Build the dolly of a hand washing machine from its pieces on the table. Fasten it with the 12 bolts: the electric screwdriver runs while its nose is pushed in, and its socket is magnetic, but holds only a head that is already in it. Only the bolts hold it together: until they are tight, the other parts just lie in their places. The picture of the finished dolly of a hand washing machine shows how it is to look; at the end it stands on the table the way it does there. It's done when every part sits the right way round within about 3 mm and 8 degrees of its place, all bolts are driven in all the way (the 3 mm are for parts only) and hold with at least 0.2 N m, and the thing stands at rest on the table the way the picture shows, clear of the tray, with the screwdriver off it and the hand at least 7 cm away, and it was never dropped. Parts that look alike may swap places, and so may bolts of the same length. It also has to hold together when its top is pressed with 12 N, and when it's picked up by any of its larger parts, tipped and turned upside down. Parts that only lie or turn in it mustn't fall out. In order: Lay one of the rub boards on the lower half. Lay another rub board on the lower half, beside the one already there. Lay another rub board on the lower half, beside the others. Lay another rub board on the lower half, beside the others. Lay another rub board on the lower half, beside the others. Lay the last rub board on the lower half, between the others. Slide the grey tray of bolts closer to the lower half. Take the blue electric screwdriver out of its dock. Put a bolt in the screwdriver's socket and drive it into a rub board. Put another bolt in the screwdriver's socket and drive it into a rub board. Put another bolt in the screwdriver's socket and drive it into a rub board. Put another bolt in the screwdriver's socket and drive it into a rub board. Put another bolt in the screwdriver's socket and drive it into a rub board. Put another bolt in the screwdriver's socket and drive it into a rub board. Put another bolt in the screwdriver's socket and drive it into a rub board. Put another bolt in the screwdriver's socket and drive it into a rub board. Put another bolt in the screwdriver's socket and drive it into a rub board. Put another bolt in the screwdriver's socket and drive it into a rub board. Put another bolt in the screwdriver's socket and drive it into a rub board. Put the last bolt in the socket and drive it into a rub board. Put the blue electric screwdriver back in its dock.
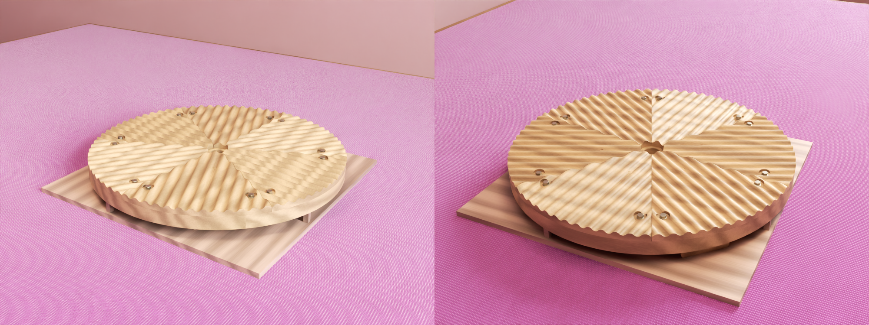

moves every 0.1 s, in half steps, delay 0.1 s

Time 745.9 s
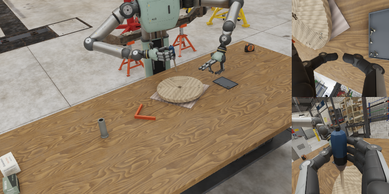C532 R520688676598492481483519403025t500477645i523519647m500519646r477519646e382678725 L588732668465588467586544525008t500514629i523400631m500488631r477398629e643645758

R481508540483466507500 L537510493528426501500
R483510539483466507500 L537512493525424500500
R486512537484468504500 L538514495523424501500
R486514533486470503500 L538512495521422500500
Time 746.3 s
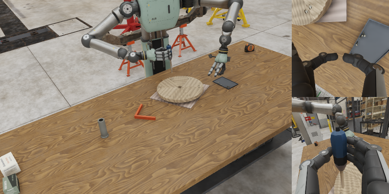C532 R515691685600497507507507401025t500477645i523519647m500519646r477519646e380671722 L597735667482594471556534575008t500514629i523400631m500488631r477398629e640644753

R488520527488476502500 L537512493517424498500
R493526520492482502500 L537514493514424497500
R497532511496490502500 L536520494510426497500e477508467
R500532504 L528530496504440495500
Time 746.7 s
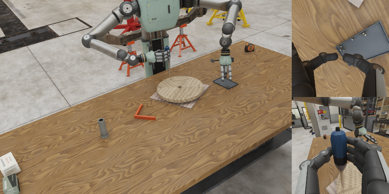C532 R513696690597499523523500403025t500477645i523519647m500519646r477519646e381671720 L606739665498597477505523597008t500514629i523400631m500488631r477398629e636647747

R500528504 L518544499503462496500
R500522504 L510550501501480497500
R501516502 L505542502499492498500
R501510502 L500526500500498500500
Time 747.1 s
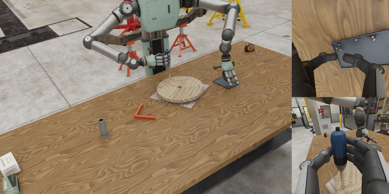C532 R513703690597499523523500403025t500477645i523519647m500519646r477519646e383673719 L610748664506598479481522596008t500514629i523400631m500488631r477398629e633651743

hold
hold
hold
hold
hold
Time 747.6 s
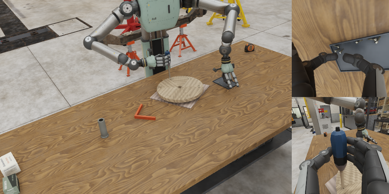C532 R513704690597499523523500403025t500477645i523519647m500519646r477519646e383674719 L609751664506598480480521596008t500514629i523400631m500488631r477398629e632653742

hold
hold
hold
hold
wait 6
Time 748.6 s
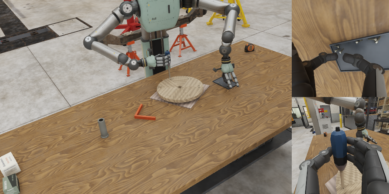C532 R513704690597499523523500403025t500477645i523519647m500519646r477519646e383674719 L610751664506598480480521596008t500514629i523400631m500488631r477398629e632653743

hold
hold
hold
hold
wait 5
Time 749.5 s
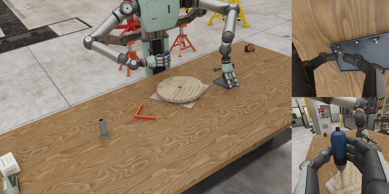C532 R513704690597499523523500403025t500477645i523519647m500519646r477519646e383674719 L610751664506598480480521596008t500514629i523400631m500488631r477398629e632653743

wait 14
Ri500484494
hold
hold
hold
hold
R501500502
